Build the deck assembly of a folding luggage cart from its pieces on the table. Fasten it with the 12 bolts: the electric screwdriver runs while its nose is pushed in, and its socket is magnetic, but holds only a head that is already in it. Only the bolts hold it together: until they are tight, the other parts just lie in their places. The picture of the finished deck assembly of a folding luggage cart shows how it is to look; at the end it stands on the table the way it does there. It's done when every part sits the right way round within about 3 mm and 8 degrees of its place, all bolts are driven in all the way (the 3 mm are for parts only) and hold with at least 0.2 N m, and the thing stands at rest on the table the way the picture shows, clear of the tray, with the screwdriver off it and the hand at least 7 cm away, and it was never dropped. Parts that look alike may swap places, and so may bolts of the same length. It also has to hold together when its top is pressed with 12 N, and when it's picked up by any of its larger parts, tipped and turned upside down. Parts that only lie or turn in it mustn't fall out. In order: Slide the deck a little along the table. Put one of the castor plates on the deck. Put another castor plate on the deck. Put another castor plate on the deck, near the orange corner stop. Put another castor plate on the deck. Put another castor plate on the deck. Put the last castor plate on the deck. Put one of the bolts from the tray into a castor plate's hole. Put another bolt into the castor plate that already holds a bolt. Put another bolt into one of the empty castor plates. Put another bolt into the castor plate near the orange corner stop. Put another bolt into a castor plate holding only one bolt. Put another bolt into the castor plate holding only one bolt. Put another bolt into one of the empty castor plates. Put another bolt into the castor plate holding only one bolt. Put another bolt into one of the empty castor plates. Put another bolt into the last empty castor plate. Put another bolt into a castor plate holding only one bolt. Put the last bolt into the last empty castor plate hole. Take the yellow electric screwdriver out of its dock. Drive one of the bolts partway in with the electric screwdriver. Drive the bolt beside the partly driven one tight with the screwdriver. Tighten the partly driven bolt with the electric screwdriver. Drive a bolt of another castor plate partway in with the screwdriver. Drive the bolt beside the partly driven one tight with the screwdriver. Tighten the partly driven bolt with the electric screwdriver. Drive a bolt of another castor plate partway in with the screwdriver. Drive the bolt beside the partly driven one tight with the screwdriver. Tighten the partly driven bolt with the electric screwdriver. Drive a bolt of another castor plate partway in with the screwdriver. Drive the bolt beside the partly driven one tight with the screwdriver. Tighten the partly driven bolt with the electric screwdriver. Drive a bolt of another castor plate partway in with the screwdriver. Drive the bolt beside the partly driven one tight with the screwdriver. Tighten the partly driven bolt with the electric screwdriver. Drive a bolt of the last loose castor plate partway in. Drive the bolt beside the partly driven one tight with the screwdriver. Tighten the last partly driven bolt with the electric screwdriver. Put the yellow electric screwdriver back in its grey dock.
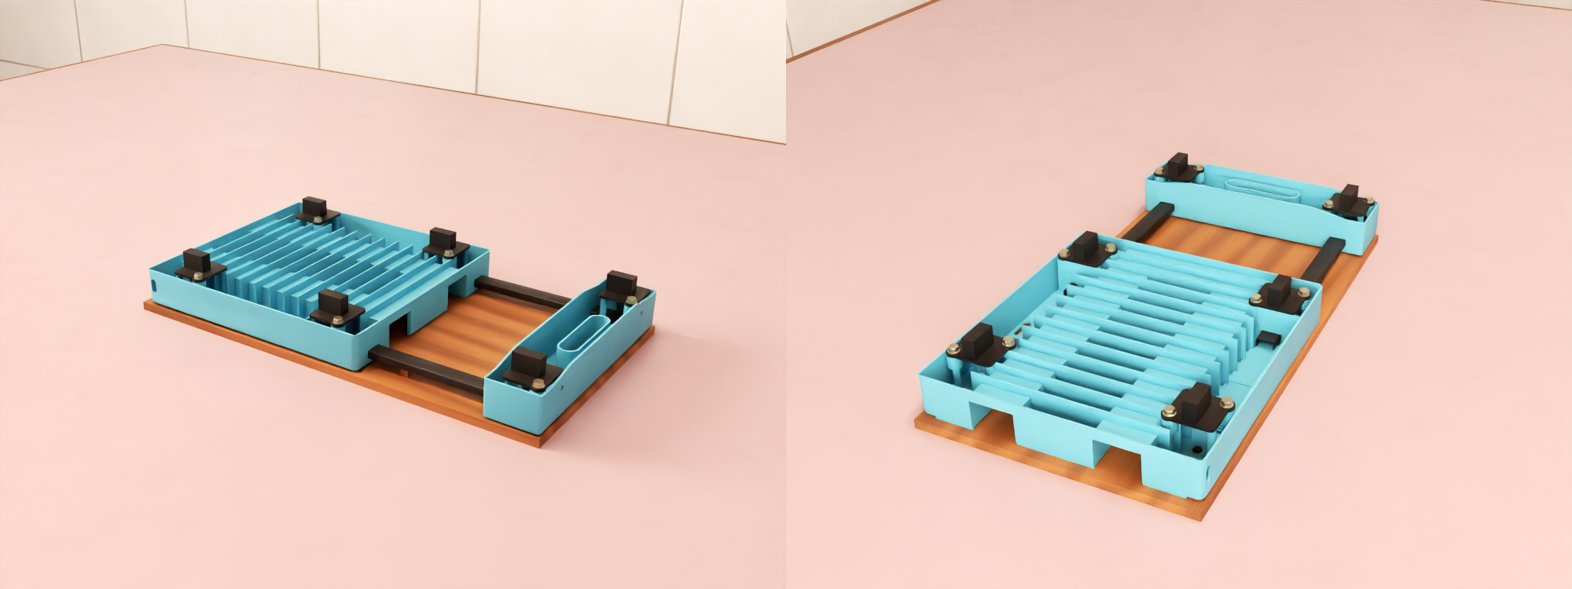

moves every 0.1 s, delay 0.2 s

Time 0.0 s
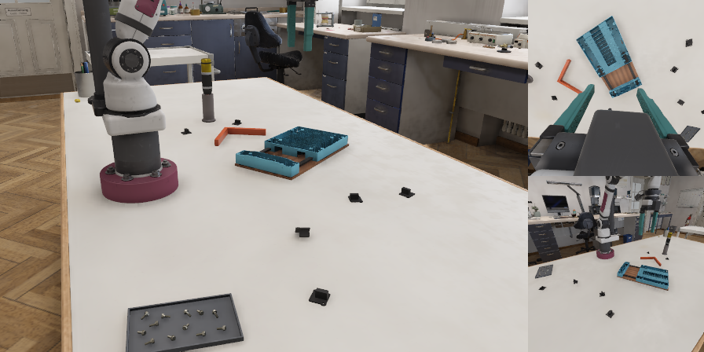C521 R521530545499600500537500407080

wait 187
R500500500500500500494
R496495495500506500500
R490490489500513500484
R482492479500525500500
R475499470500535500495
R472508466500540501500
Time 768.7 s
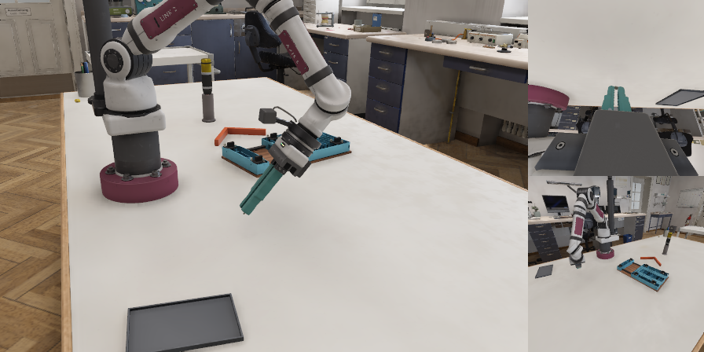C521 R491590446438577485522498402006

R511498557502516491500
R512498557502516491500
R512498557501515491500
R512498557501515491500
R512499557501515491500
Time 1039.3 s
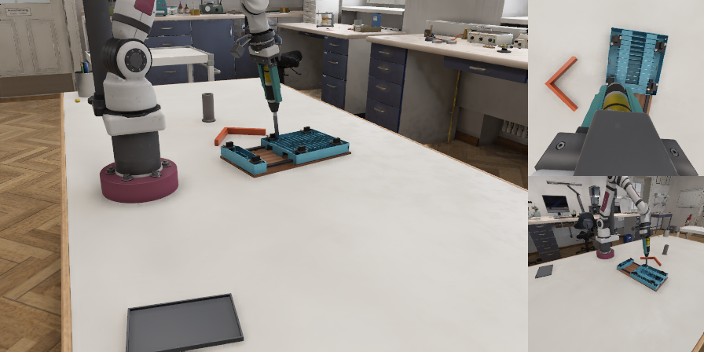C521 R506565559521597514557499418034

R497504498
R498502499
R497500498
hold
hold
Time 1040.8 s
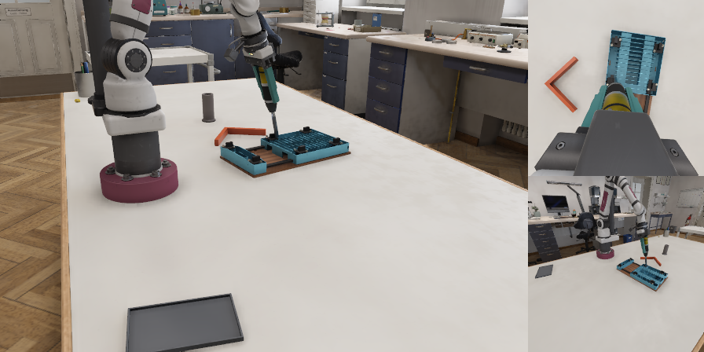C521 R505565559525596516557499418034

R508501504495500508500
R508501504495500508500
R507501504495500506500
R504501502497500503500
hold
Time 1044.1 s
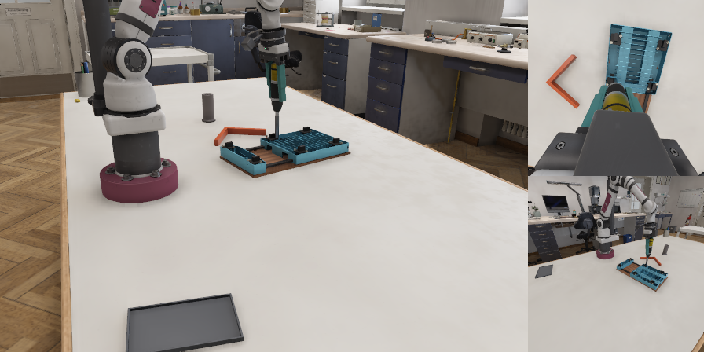C521 R509565561509599506557500418034

hold
hold
hold
hold
hold
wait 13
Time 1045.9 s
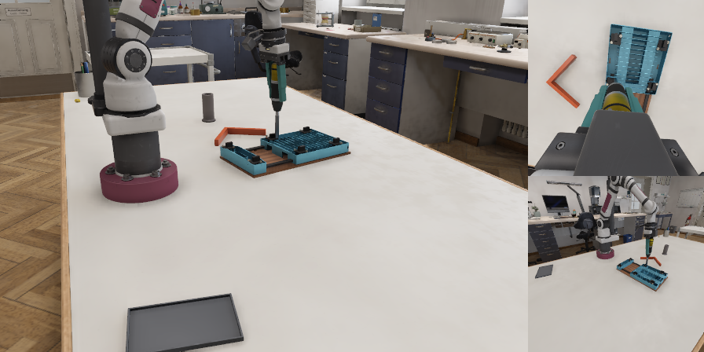C521 R509565561508599506557500418034

hold
hold
hold
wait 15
R501501498502500501500
R503501495505500504500
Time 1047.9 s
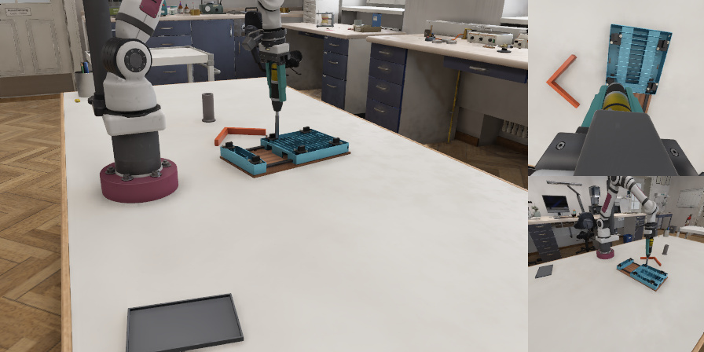C521 R509565561508599506557500418034

R505502492507500505500
R505502492508500505500
R505502492507500505500
R505502493506501504500
R504503493506501504500
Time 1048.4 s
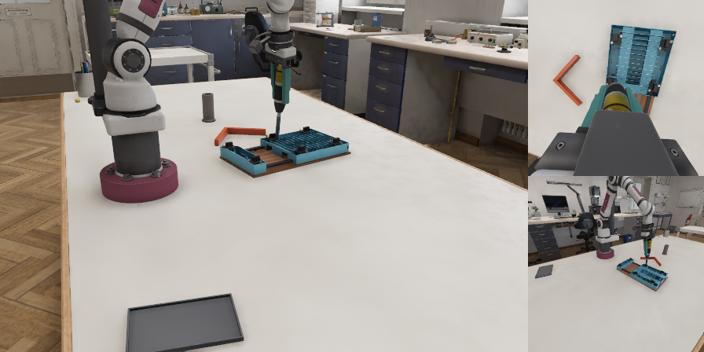C521 R511566558501598518557514419034

R505503492506500504500
R505503493505500504500
R504503494505500503500
R504503494504500503500
R504503493504501503500
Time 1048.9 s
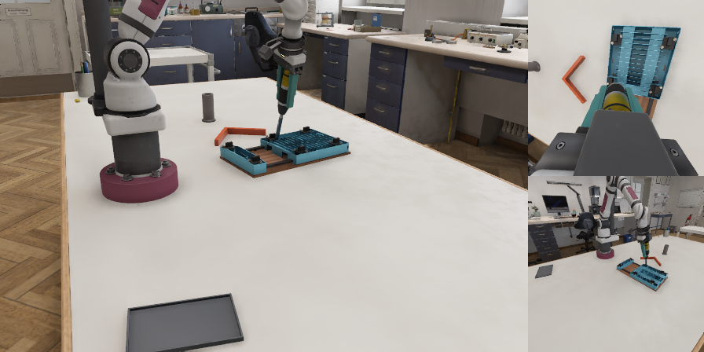C521 R514566555492595530555529422034

R504504493504501503500
R503504493504500502500
R503504494503500502500
R503504495503500502500
R503504495503500502500
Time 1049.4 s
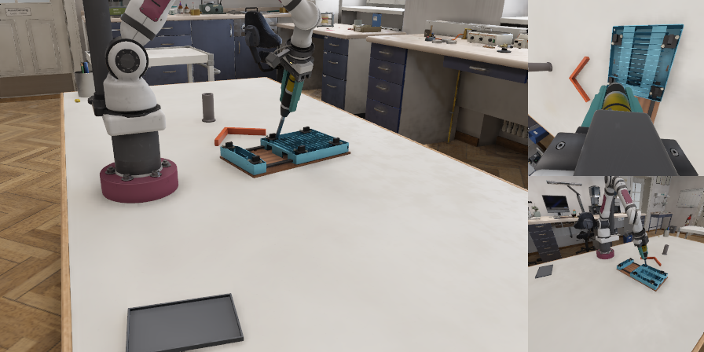C521 R515568552486590541552542426034

R503503495502500502500
R502502497501500501500
R501500499
R499498501
R499495502498500499500
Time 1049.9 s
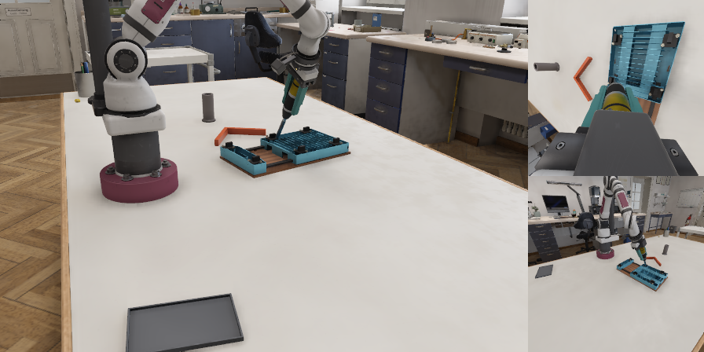C521 R517569550482586547550549429034

R498490503497500498500
R497486505495500497500
R494485509492500495500
R490487513488500493500
R487490516486500491500
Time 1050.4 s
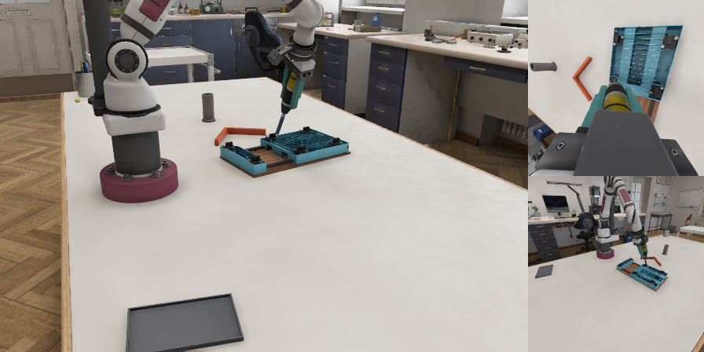C521 R515564552486590541552542426033

R484492518486500490500
R483495520486500490500
R483496520486500490500
R485497517489500493500
R489499512493500495500
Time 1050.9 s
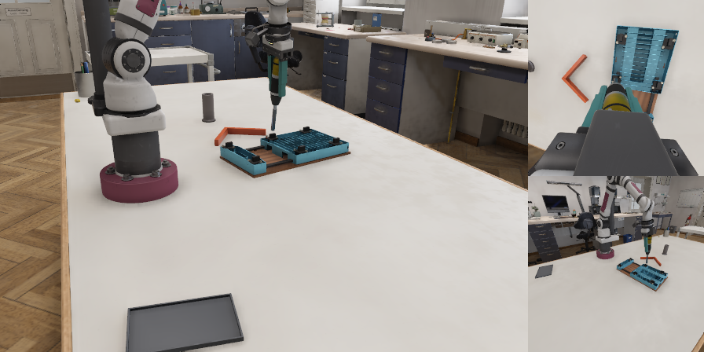C521 R508561561502599516557512418033

R494499507497500498500
hold
hold
R500499500500500500500
hold
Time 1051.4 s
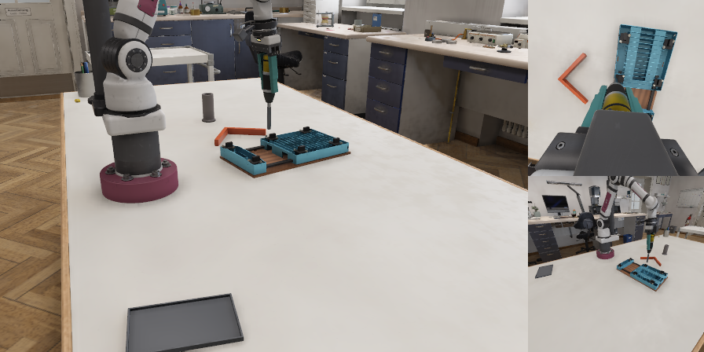C521 R504560565508599507557501418034

hold
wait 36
R498499499
R494501497
R491503495
R489504493
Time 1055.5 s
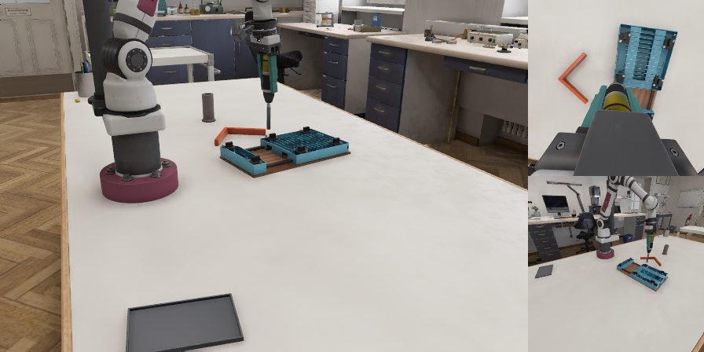C521 R503560565509599507557500418034

R491503494
R495504497
R498505499
R499506500
R500505500
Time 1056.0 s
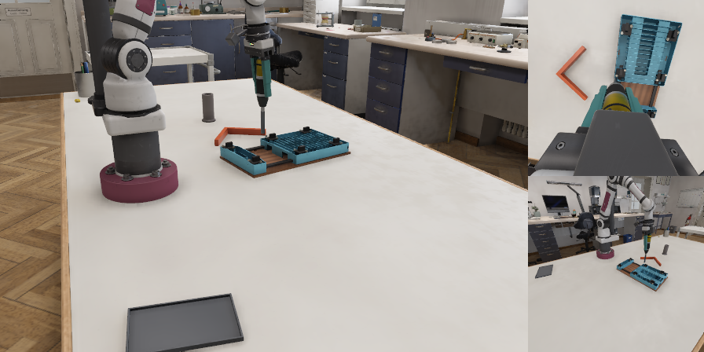C521 R499563563509599506557500418034

R501502500
R502500500500500499500
R502499501
R502499501
R501498501
